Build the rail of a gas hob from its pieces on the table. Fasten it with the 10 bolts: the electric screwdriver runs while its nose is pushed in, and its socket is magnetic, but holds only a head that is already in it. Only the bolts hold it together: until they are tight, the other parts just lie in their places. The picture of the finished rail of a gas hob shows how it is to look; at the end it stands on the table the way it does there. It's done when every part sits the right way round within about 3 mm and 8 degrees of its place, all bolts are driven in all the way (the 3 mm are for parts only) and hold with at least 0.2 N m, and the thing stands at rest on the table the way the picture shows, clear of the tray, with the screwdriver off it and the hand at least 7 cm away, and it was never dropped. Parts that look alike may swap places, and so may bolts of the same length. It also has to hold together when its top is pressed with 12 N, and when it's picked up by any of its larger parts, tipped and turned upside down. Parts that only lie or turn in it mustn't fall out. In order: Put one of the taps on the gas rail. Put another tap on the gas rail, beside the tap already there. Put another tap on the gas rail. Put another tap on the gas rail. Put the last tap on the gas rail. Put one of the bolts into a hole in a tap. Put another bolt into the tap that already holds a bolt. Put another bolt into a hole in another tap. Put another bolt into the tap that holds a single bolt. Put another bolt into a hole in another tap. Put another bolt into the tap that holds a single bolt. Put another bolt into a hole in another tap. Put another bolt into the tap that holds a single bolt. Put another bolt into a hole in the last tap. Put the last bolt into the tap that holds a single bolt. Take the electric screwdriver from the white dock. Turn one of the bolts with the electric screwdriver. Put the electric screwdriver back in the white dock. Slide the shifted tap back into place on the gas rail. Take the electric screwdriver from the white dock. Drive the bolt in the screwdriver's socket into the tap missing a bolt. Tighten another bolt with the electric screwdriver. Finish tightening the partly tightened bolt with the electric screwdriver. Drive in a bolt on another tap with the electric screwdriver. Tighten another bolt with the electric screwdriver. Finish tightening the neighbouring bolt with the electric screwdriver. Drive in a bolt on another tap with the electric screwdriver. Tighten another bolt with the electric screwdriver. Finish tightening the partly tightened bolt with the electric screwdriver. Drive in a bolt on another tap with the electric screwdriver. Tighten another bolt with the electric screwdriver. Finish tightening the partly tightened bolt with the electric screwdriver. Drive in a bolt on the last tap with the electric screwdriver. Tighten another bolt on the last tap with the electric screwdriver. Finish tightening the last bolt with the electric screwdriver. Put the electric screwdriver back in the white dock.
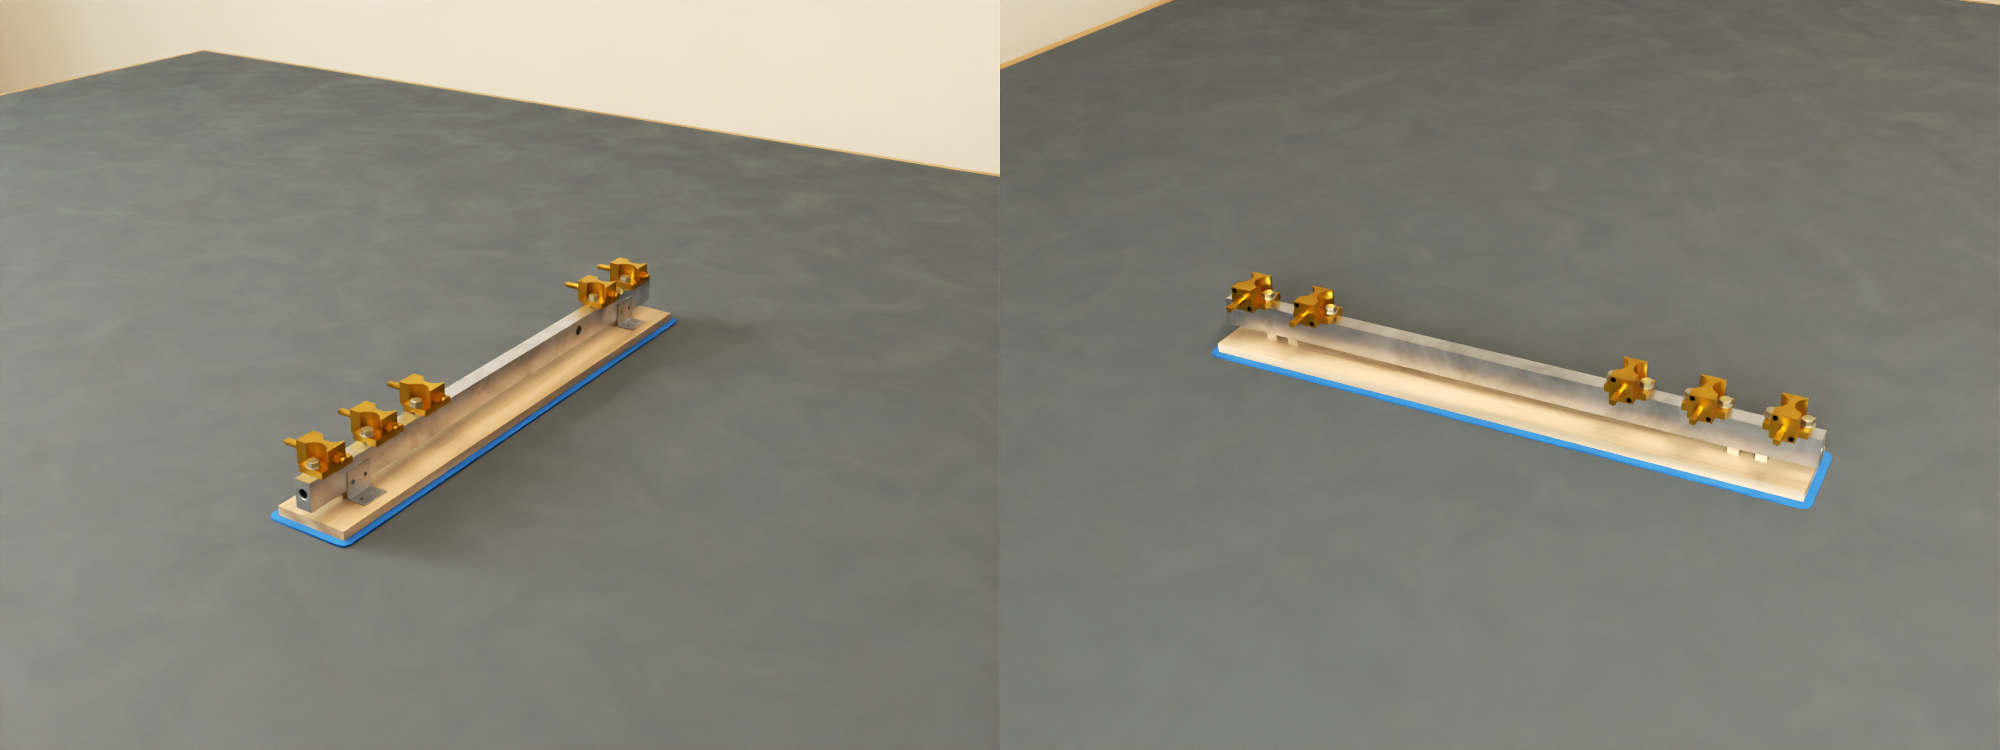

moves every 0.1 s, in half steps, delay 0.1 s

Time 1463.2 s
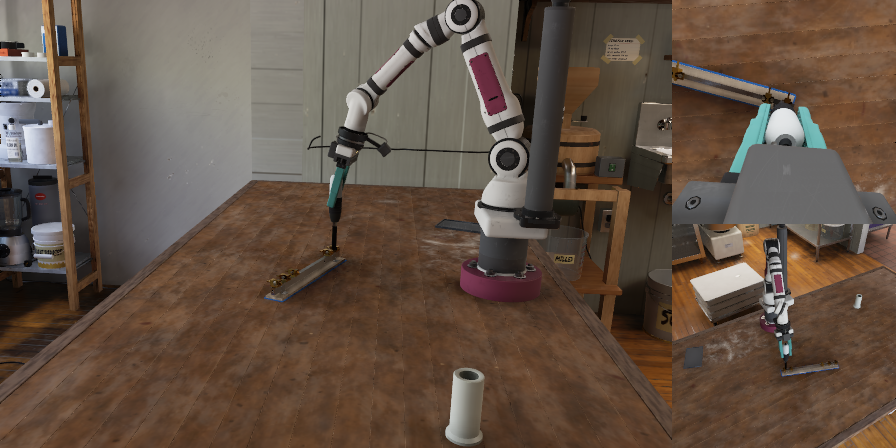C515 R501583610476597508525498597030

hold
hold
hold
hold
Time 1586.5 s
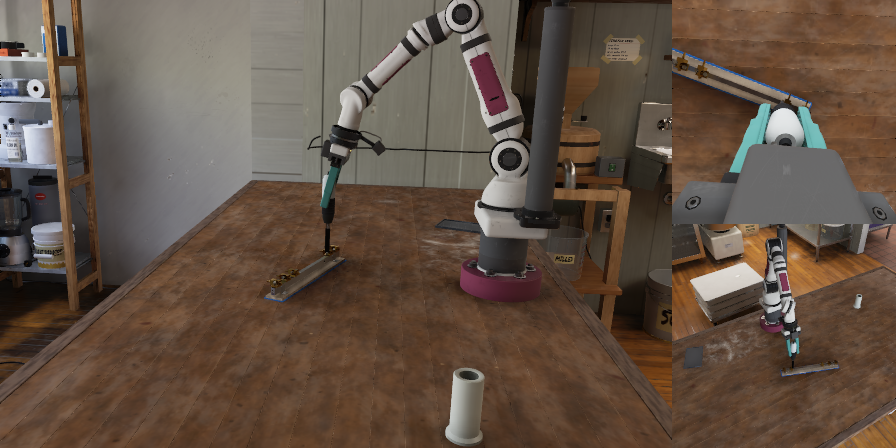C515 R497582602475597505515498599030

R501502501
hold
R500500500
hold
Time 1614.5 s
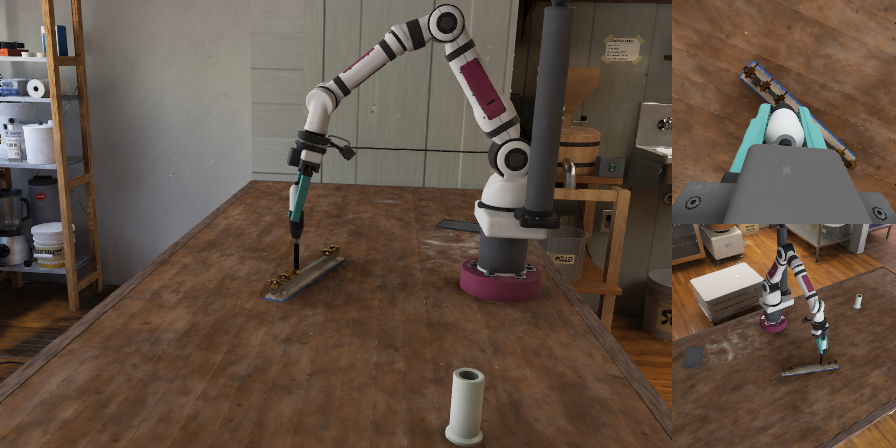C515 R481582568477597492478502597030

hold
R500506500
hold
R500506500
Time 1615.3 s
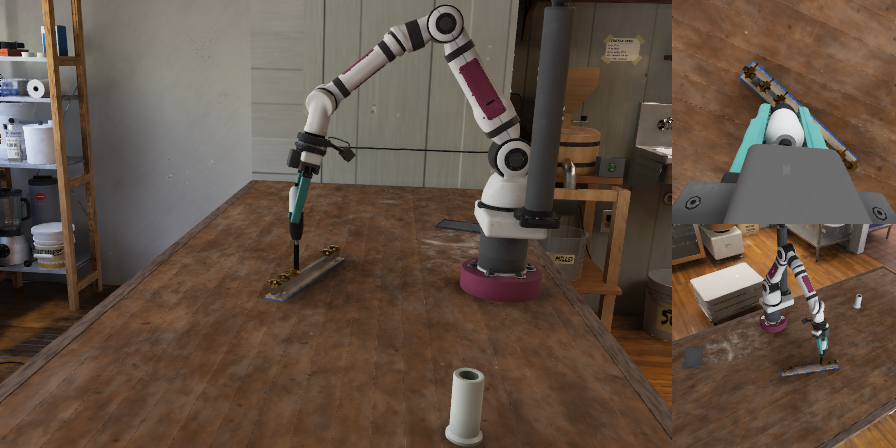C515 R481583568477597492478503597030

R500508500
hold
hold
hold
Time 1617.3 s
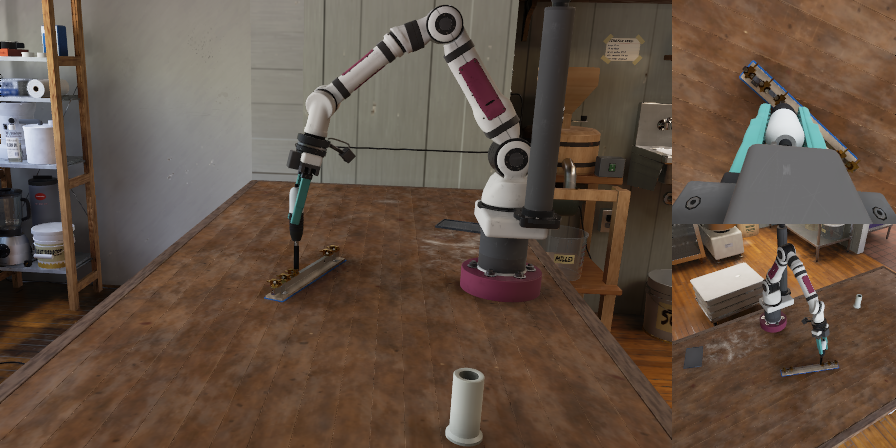C515 R481583568477597492478502597030

hold
hold
hold
hold
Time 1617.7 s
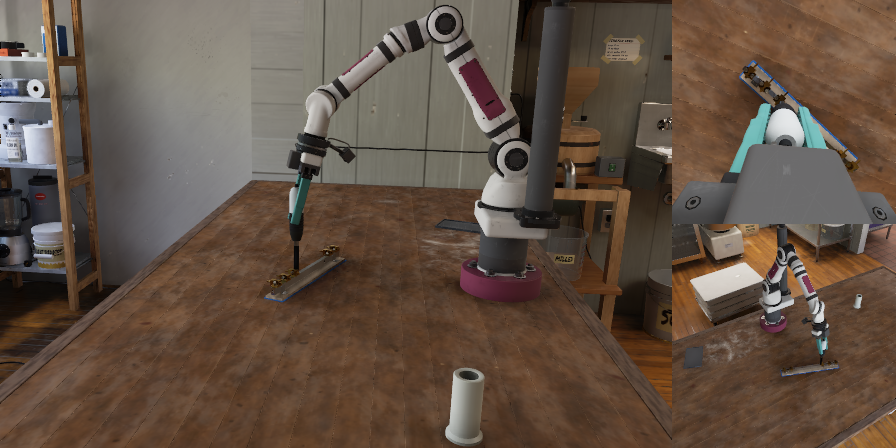C515 R481583568477597492478502597030

hold
hold
hold
R500500500
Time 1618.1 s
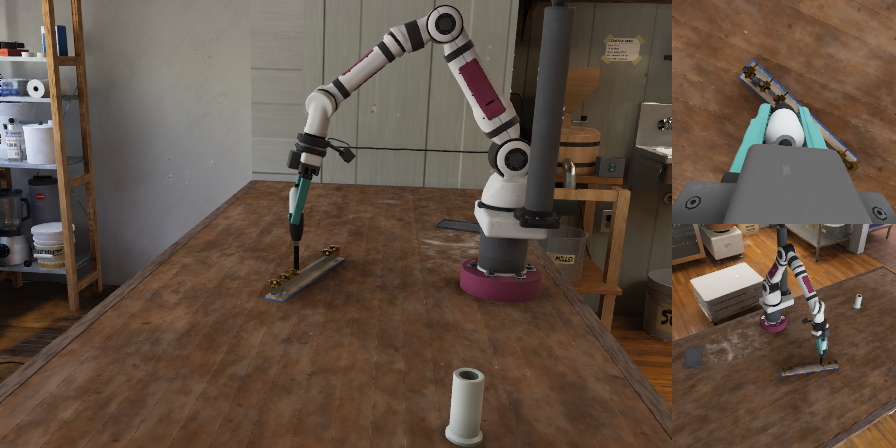C515 R481583568477597492478502597030

R500496500
R500494500
R500490500
hold
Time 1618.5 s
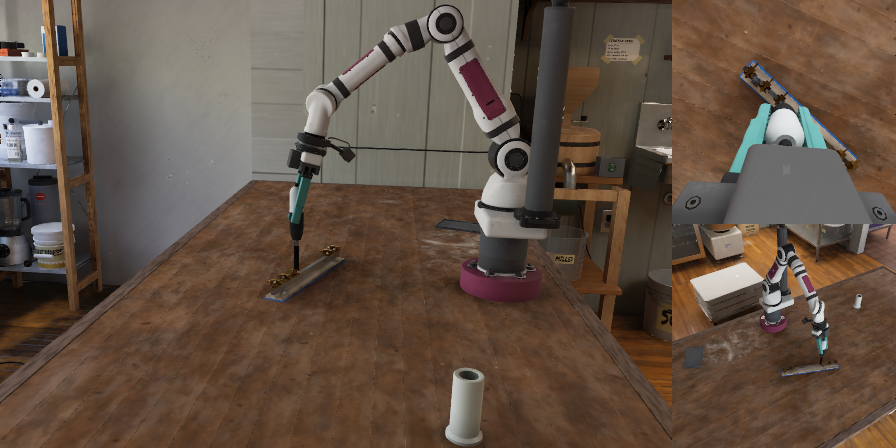C515 R481583568477597492478502597030

hold
hold
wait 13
R500496500
hold
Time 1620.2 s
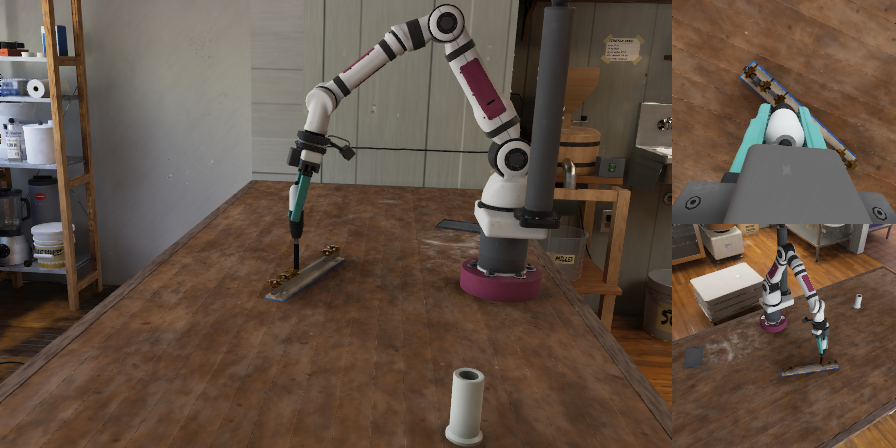C515 R481582568477597492478502597030

hold
hold
R500498500
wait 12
R500496500
hold
hold
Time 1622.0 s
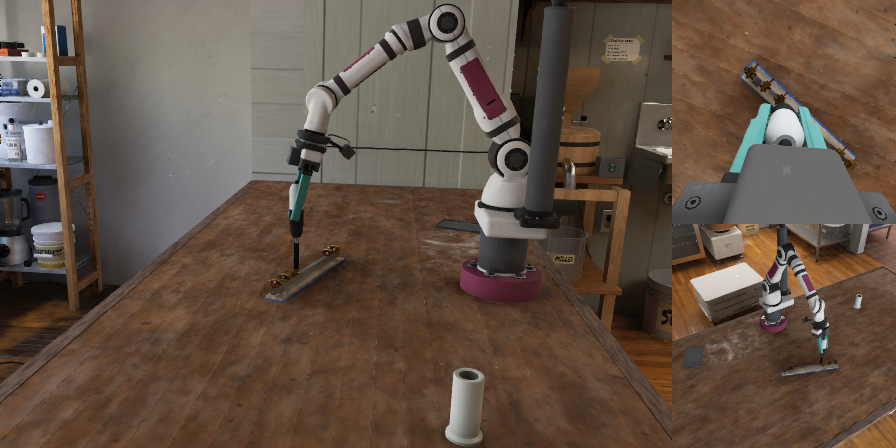C515 R481581568477597492478502597030

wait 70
R500496500
R500488500
R499480499
R497478494501500501500
R496482490
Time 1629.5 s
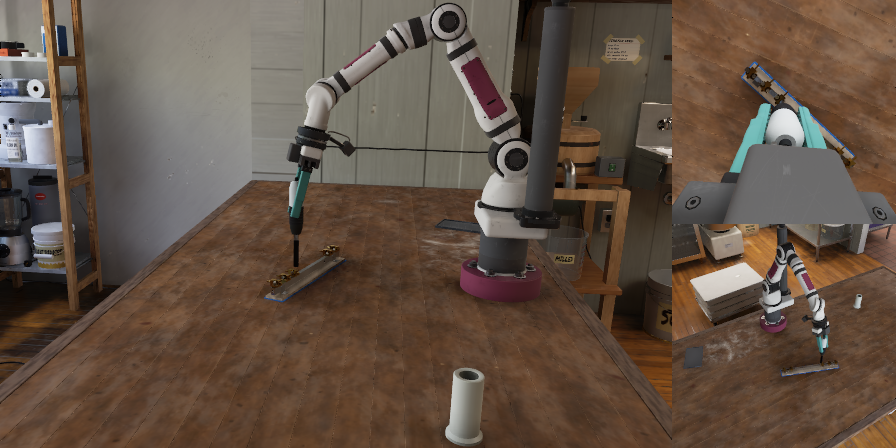C515 R481579567477597492478502597030

R494488486503500500500
R494494483503500500500
R494498483503500503500
R494500486503500503500
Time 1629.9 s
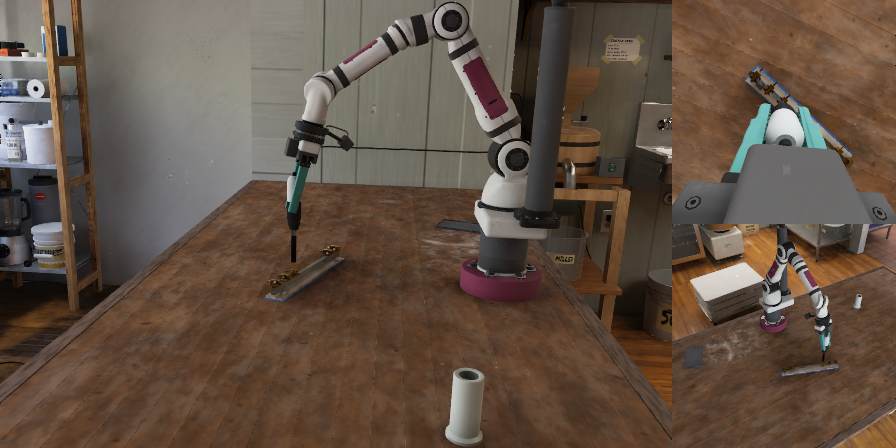C515 R479576565476597494478500597030

R497498492
hold
R500498500
hold
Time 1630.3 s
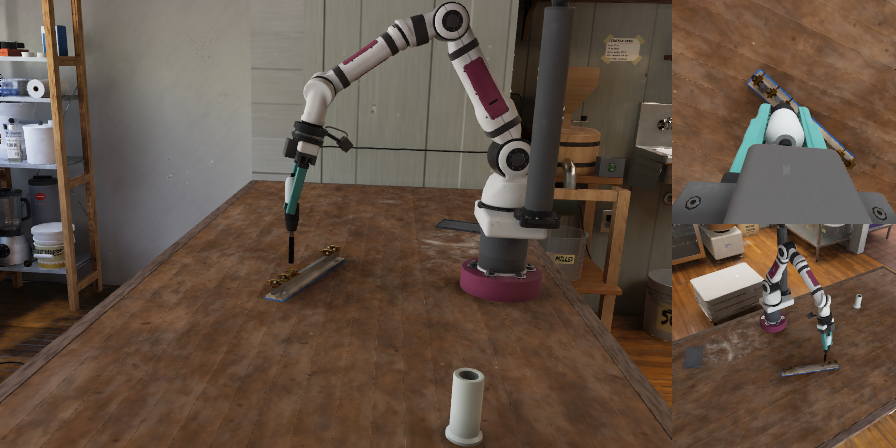C515 R479576563475597496478499597030

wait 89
R500500500
R503504500
R504510499
R504514499
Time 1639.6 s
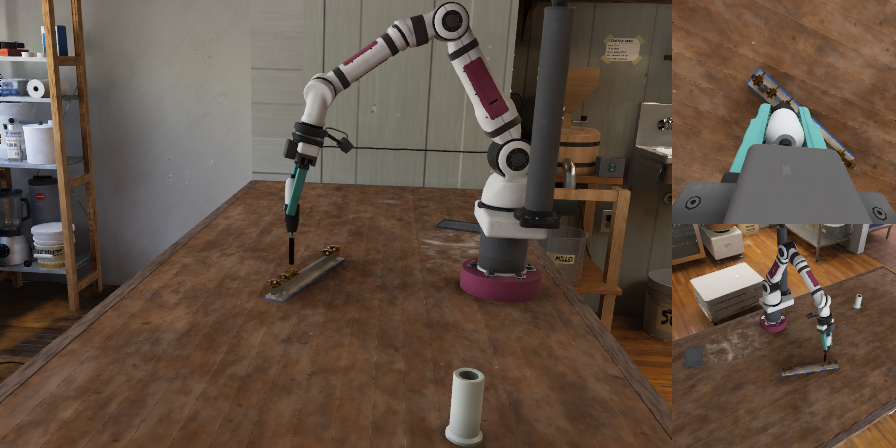C515 R479577563475597496478499597030

R501512499
R501506499
hold
hold
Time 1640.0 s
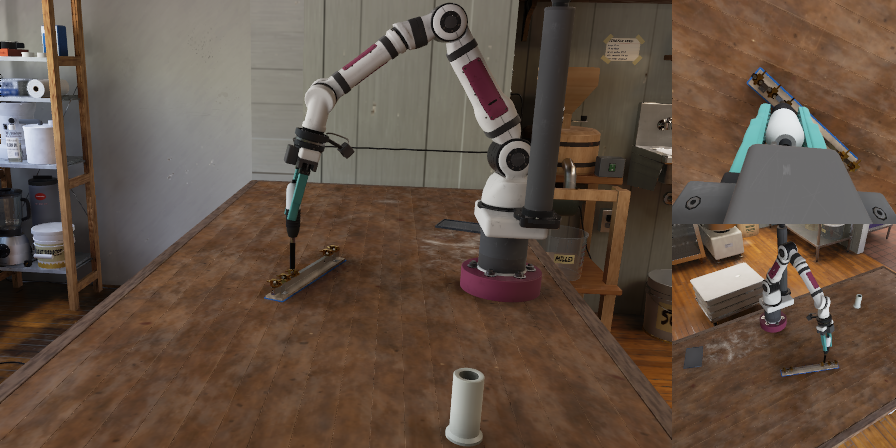C515 R479580562475597496478499597030

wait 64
R500500503
R500502503
R501504501
R501504501
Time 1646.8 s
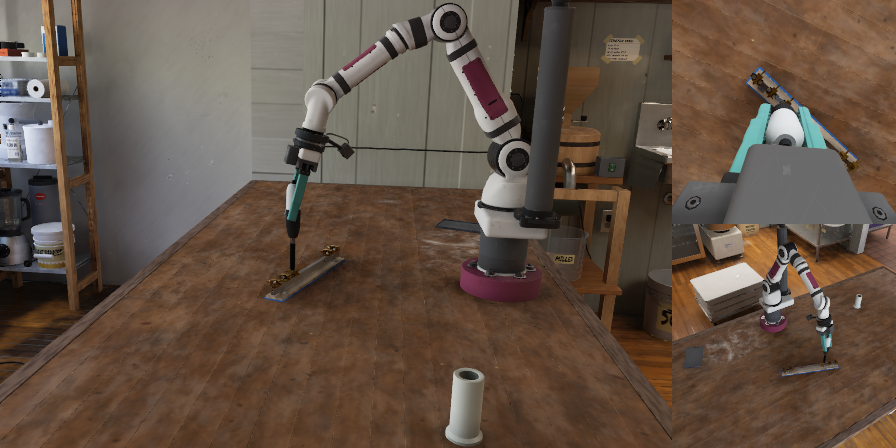C515 R479580563475597496478499597030

R500504503
hold
R500502500
R501504501
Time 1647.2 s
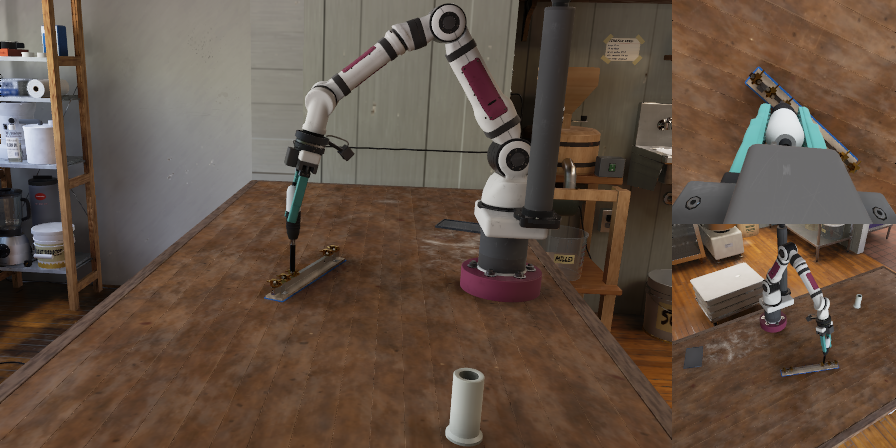C515 R479581563475597496478499597030

R501506501
R500506503
hold
R501504501503500500500
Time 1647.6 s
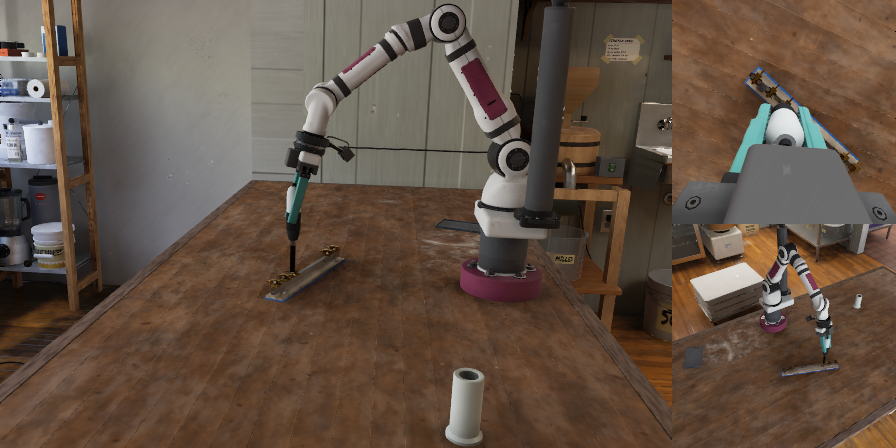C515 R479581563475597495478499597030

hold
hold
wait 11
R499506501
hold
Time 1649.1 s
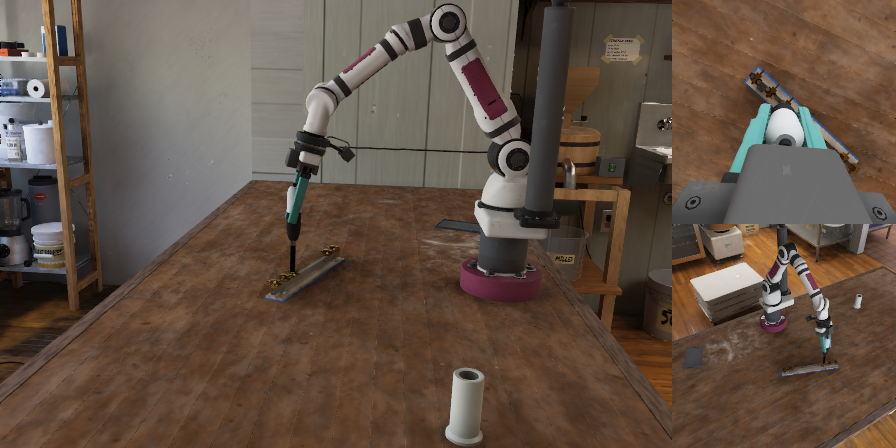C515 R480581563475597495478499597030

R500506500
hold
R501508501
hold
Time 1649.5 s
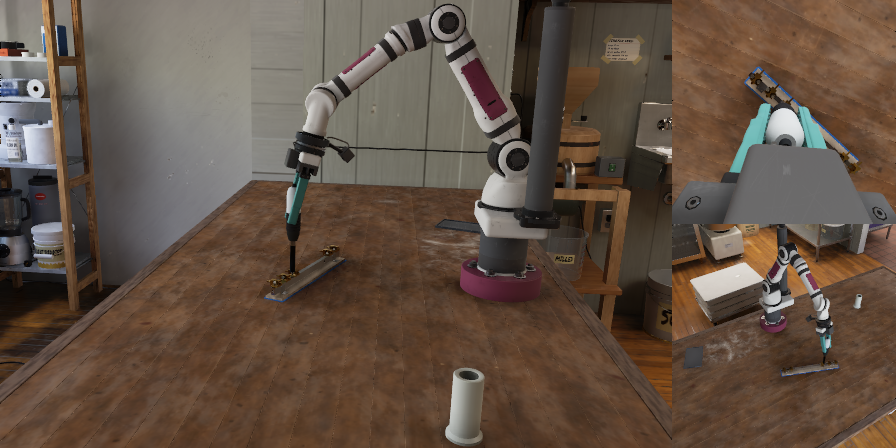C515 R479582563475597496478498597030

hold
hold
R499506501
R499508501
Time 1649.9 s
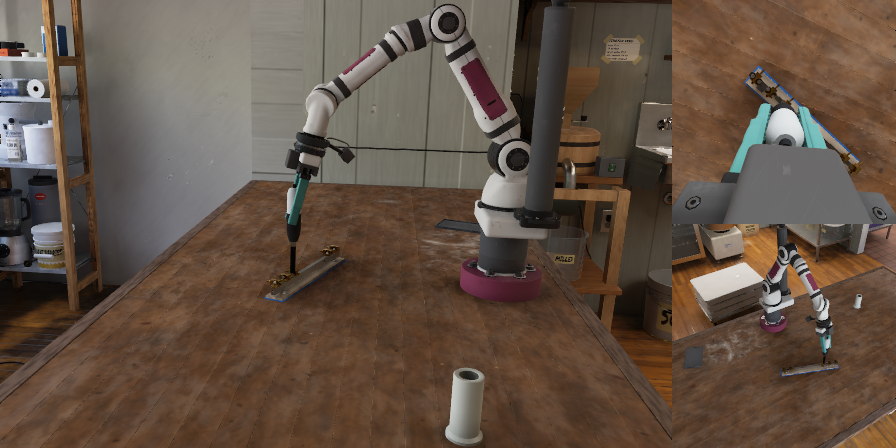C515 R480582563475597495478499597030

hold
hold
hold
hold
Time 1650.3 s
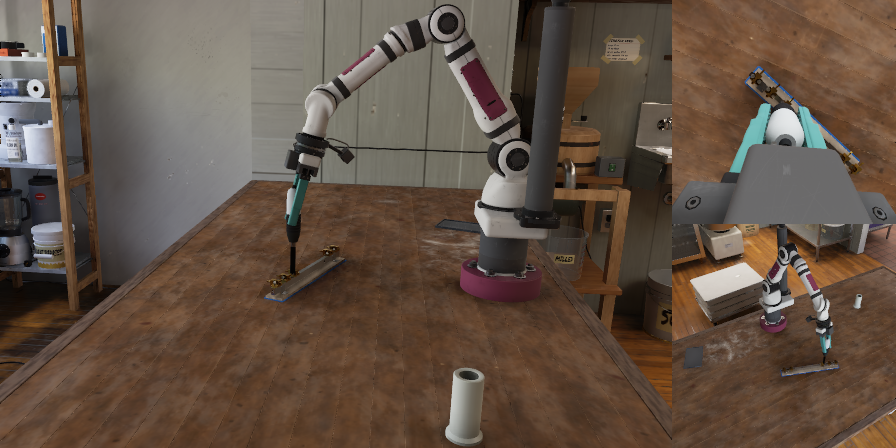C515 R480582563475597495478499597030

hold
hold
hold
hold
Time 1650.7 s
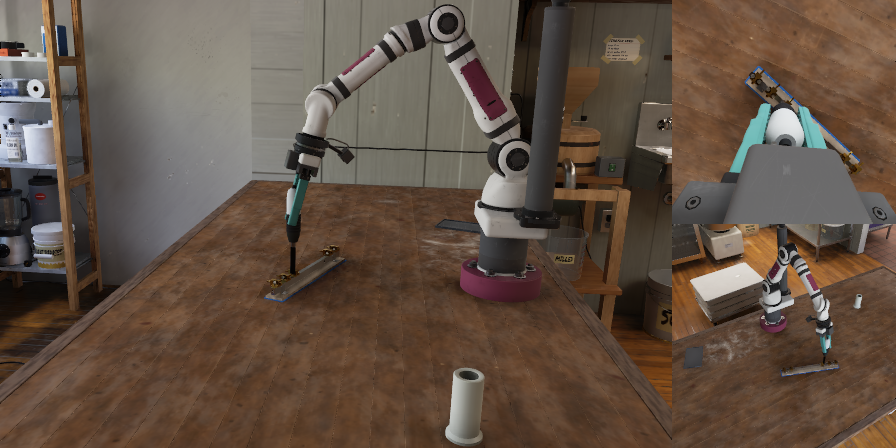C515 R480582563475597495478499597030

hold
hold
hold
hold
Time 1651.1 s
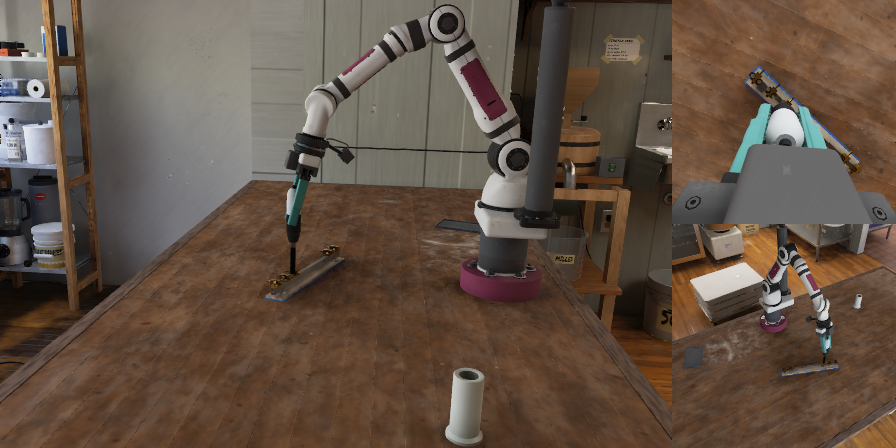C515 R480582563475597495478499597030

hold
hold
R500506503
hold
R499508501
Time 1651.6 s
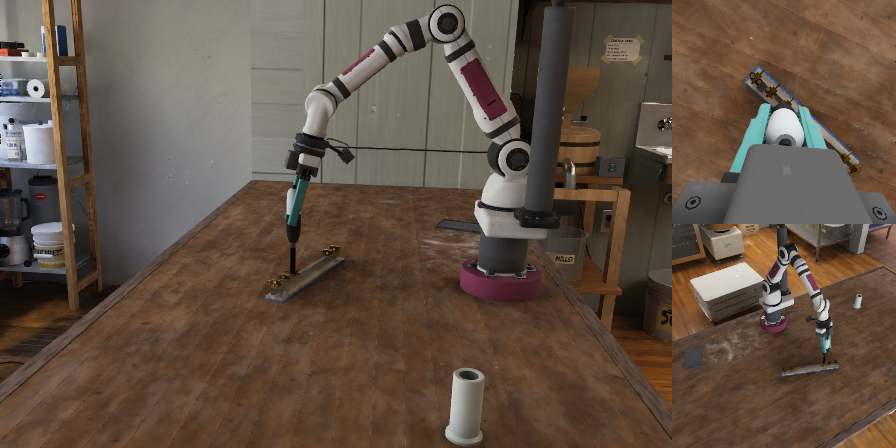C515 R480583563475597495478499597030

hold
hold
hold
hold
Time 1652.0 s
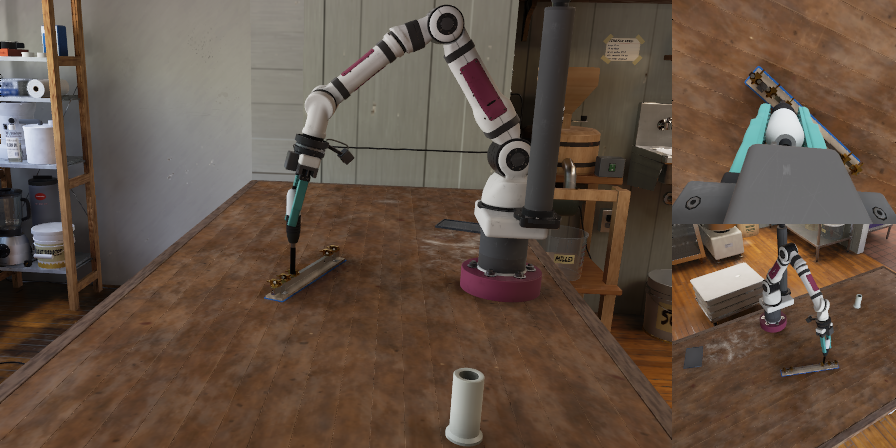C515 R479583563475597495478499597030

R501508501
hold
hold
hold
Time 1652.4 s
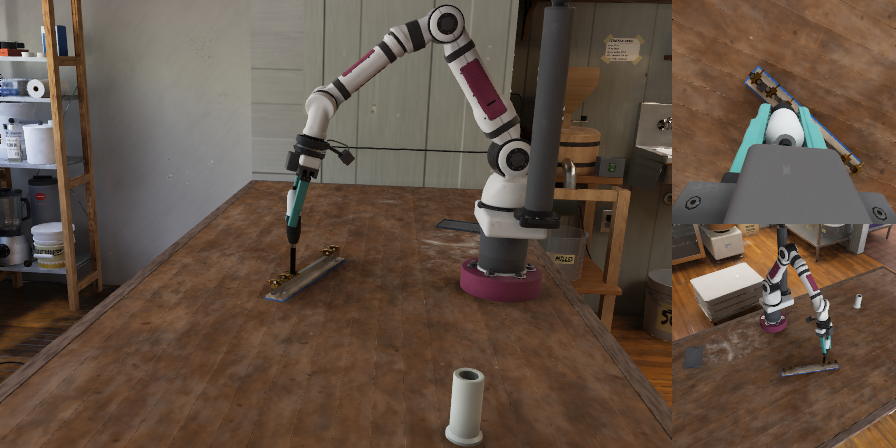C515 R480583563475597495478499597030

R499508501
hold
hold
R500508503
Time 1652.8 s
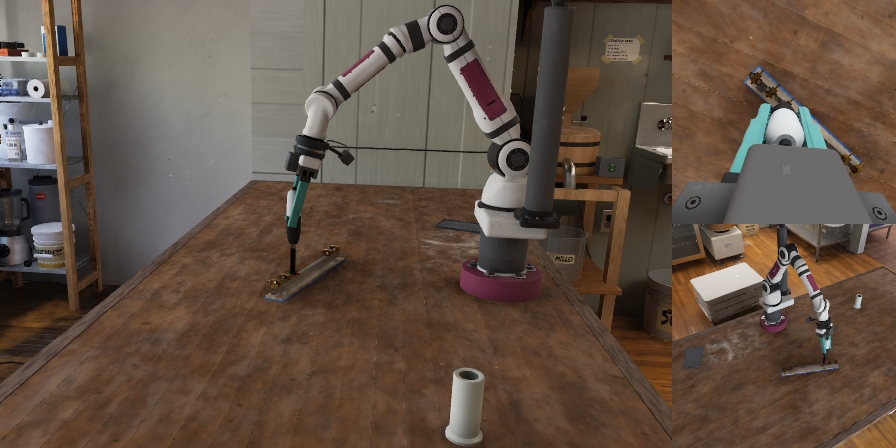C515 R480583563475597496478499597030

hold
hold
hold
R499508501
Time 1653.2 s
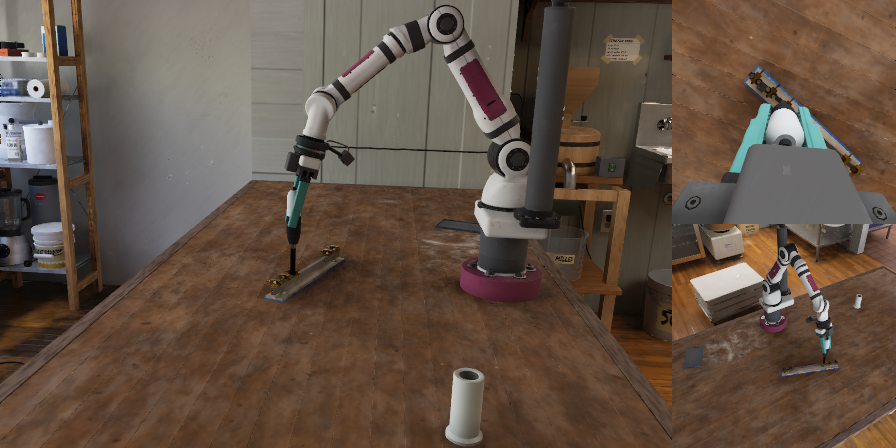C515 R480584563475597495477499597030

hold
hold
R500508503
hold
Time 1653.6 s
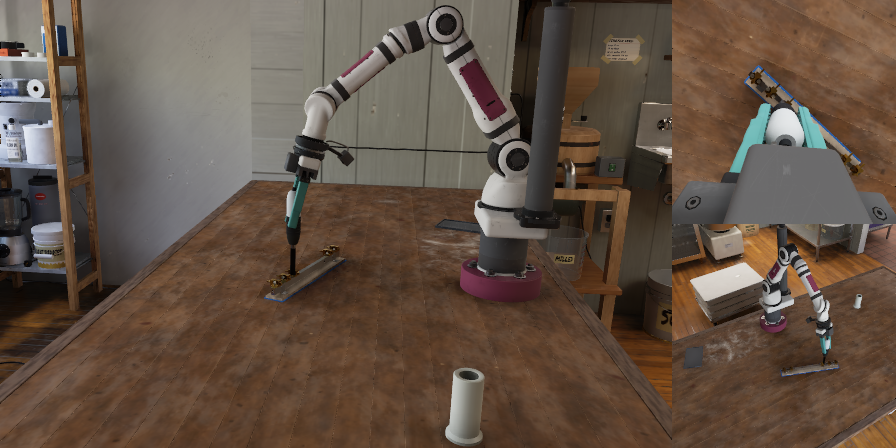C515 R480584563476597495478499597030

hold
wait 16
R499504501
R500500500
R500498500
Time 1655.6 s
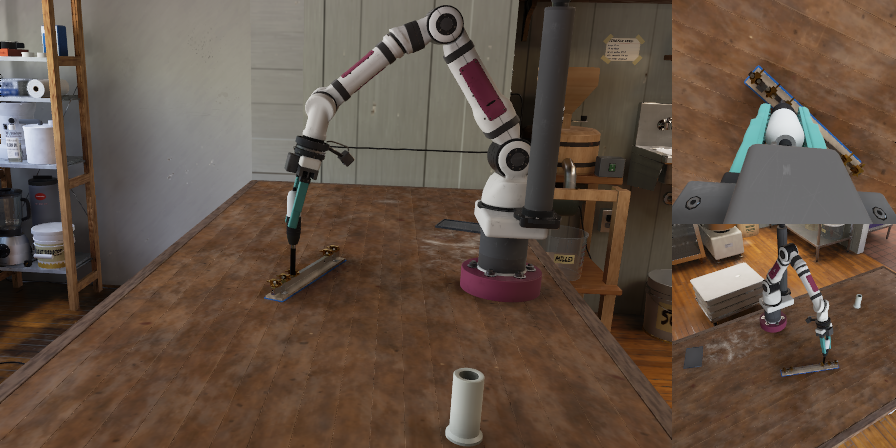C515 R480584563475597495478499597030

hold
R499502501500498500500
R499502501500494500500
R497500500501494501500
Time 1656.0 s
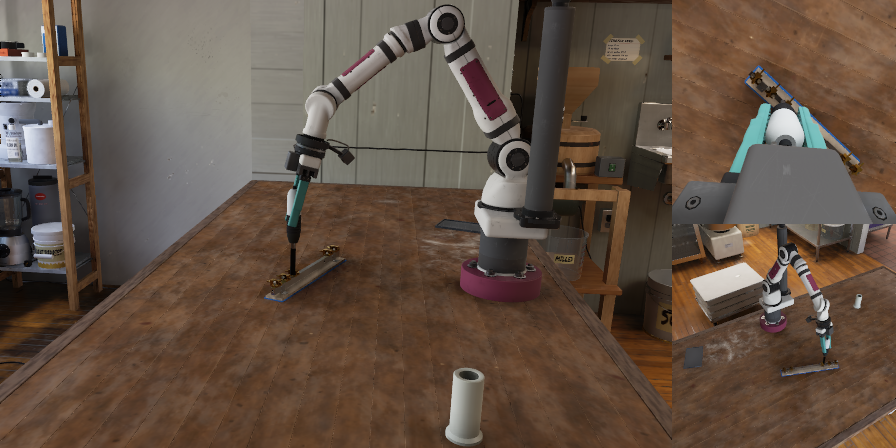C515 R480583563475597495477499597030

R499496499
R499492499
R499488501
R499488501
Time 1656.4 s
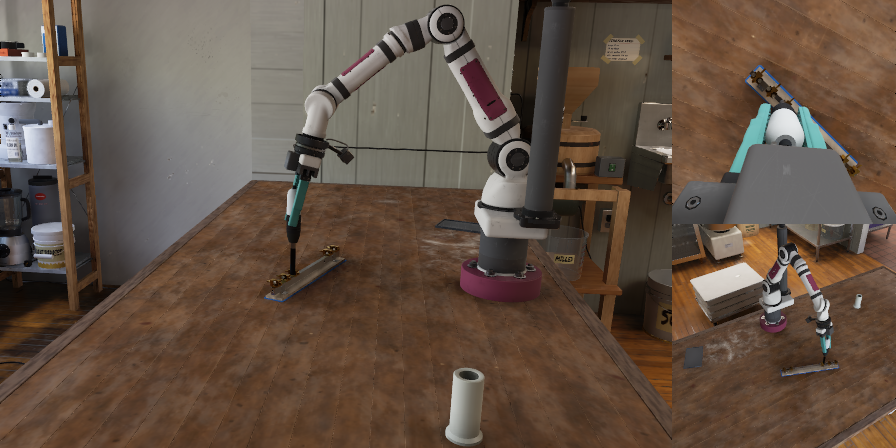C515 R480583563476597495474498597030

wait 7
R500498500
hold
hold
hold
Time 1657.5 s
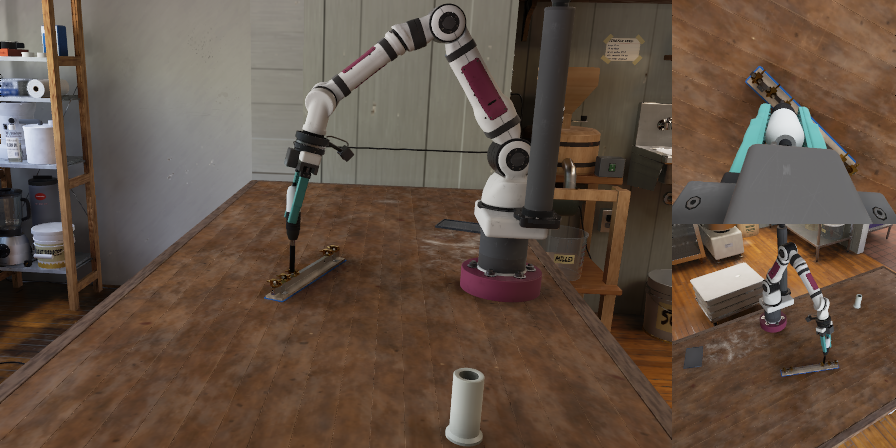C515 R479581563475597495475498597030

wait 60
R500494503
R501484507499500499500
R504482513499502499500
R506490520497504497500
R506502523496504499500
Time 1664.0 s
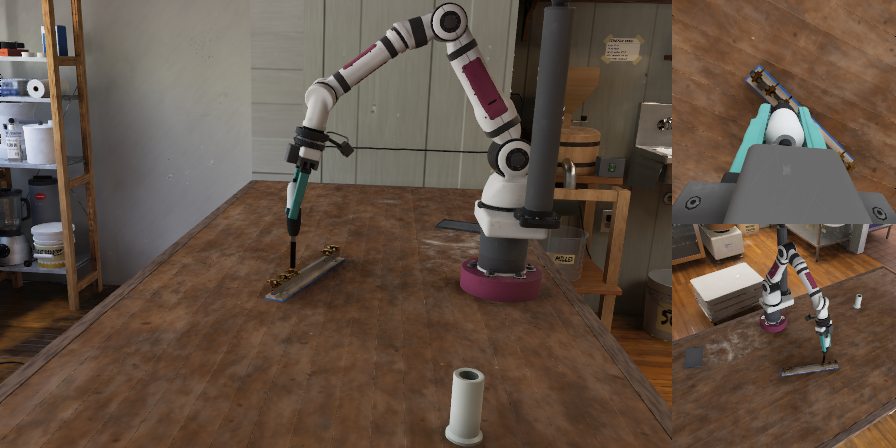C515 R480579564475597494475499597030

R504508518496504499500
R502508510
hold
hold
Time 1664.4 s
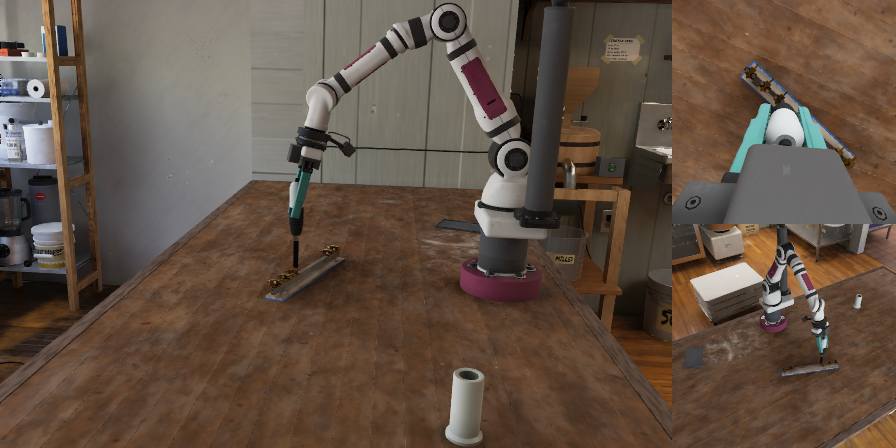C515 R481580568476597492478502597030

hold
hold
hold
R501498501
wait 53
R501500499
R500502497
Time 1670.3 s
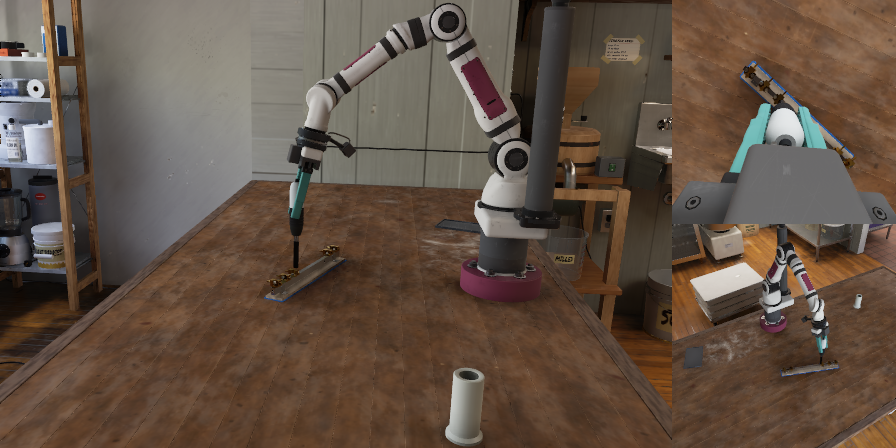C515 R481580568476597492478502597030

R500504497
R500506500
R500506500
R501504499
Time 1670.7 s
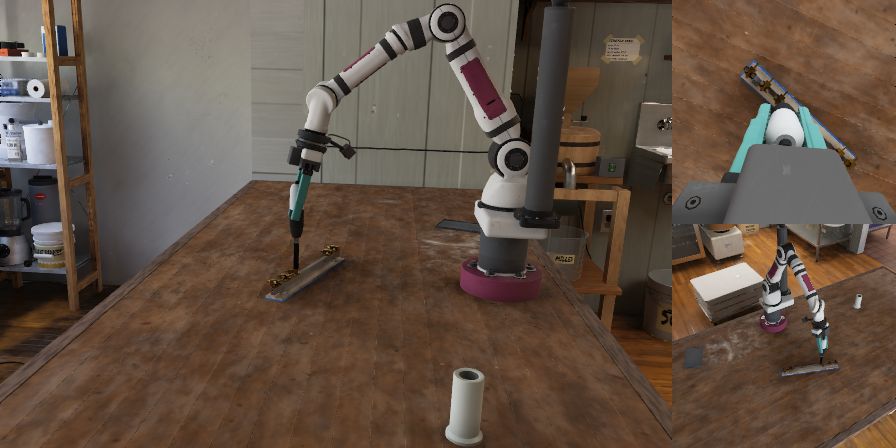C515 R481581568477597492478502597030

hold
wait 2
R500504500
hold
hold
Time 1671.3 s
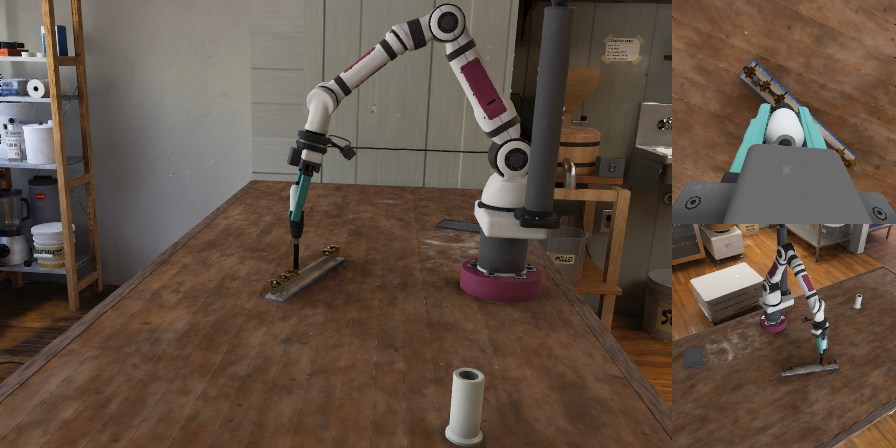C515 R481582568476597493478502597030

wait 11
R500506500
hold
R501506499
R501506499
R500506500
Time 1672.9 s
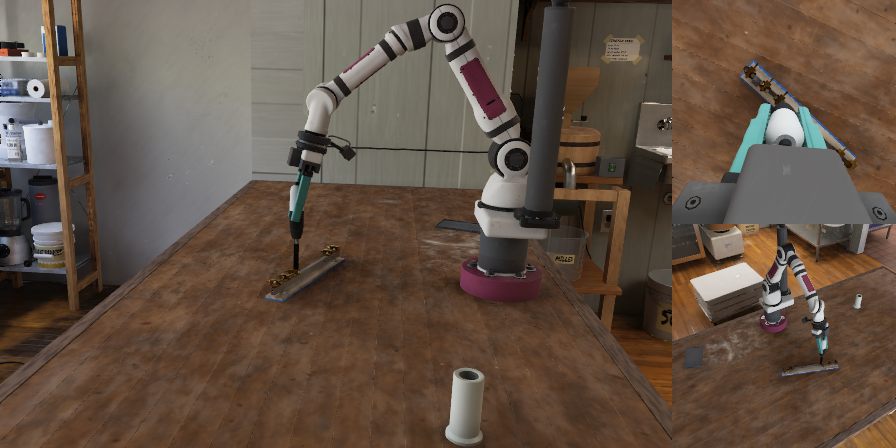C515 R481582568476597492477502597030

R500506500
R500506500
hold
R500506500
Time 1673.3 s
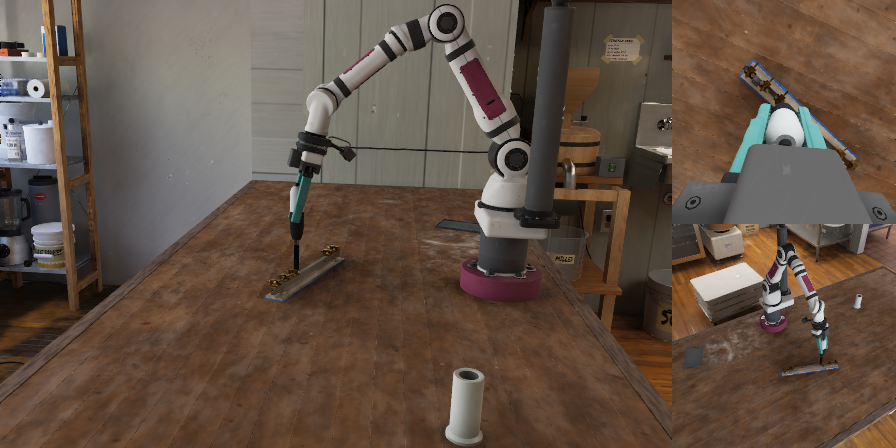C515 R481582568477597493478502597030

hold
R500506500
R500506500
R500506500
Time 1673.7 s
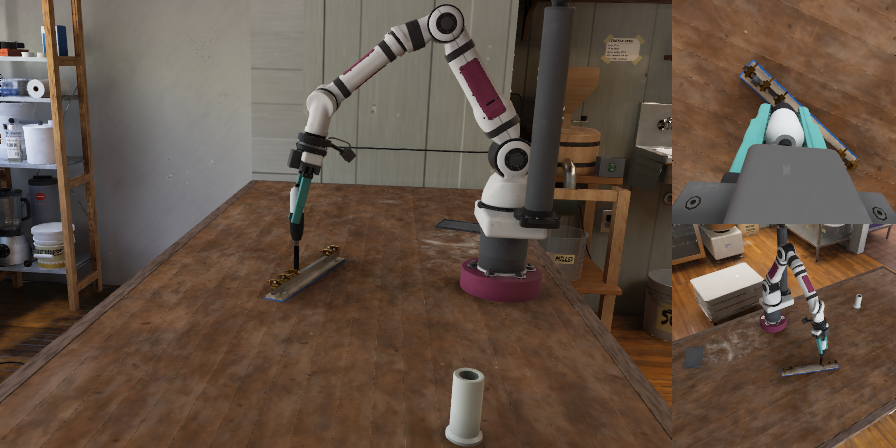C515 R481583568477597493478502597030

hold
R500506500
hold
R500508500
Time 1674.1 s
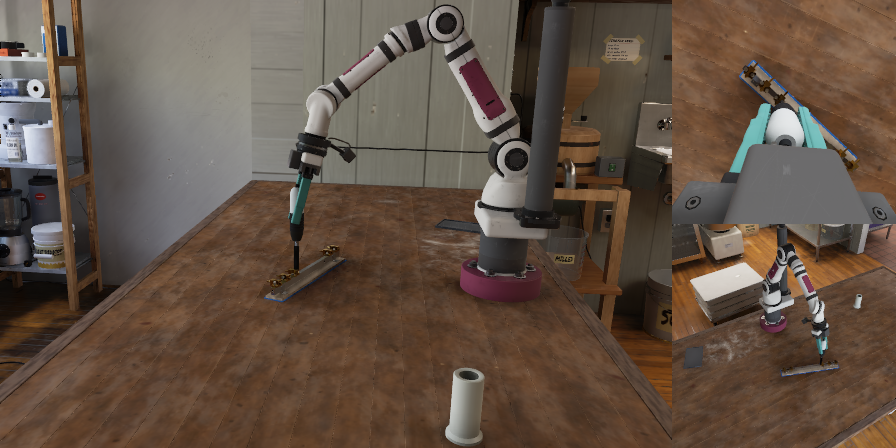C515 R481583568477597493478502597030

hold
hold
hold
hold
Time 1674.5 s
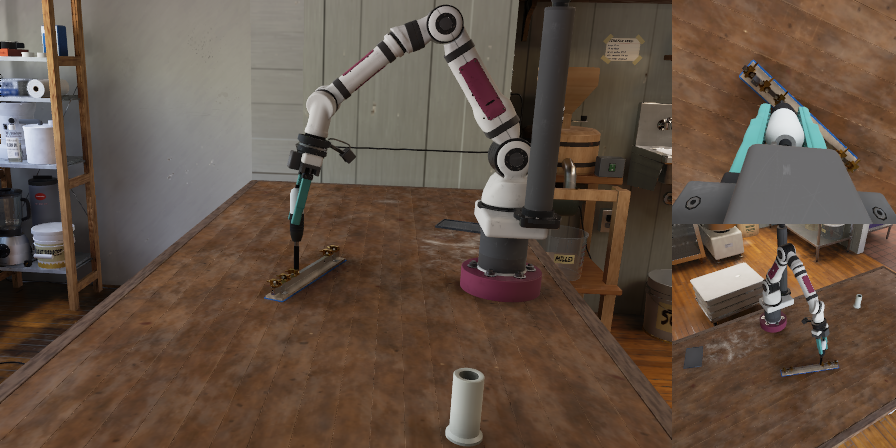C515 R481583568477597493478502597030

R500508500
hold
hold
hold
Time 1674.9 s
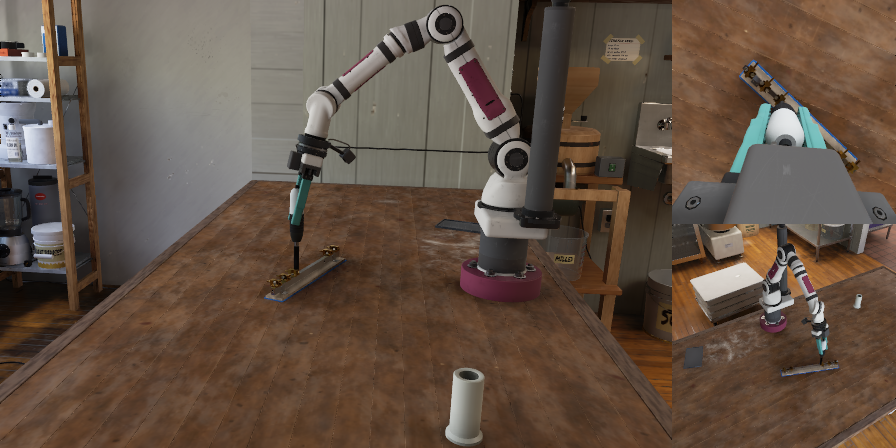C515 R481583568476597492477502597030

hold
R500508500
hold
hold
hold
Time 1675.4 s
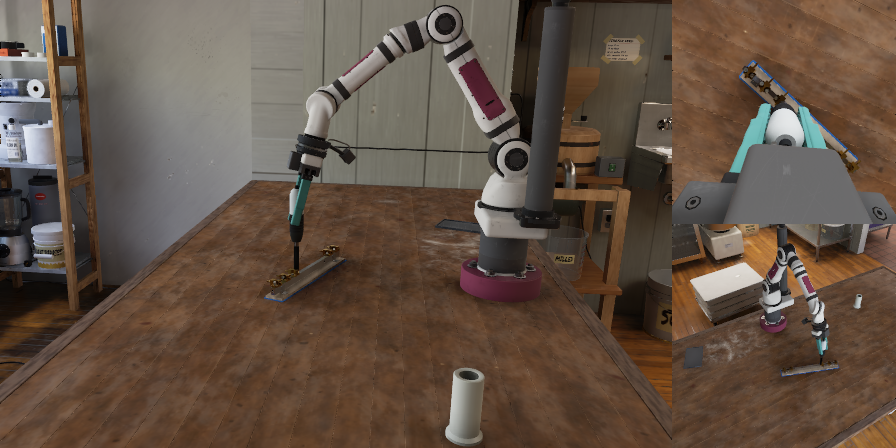C515 R481584568477597492478502597030

hold
hold
R500508500
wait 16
R501504501
R501500501
R501498501
hold
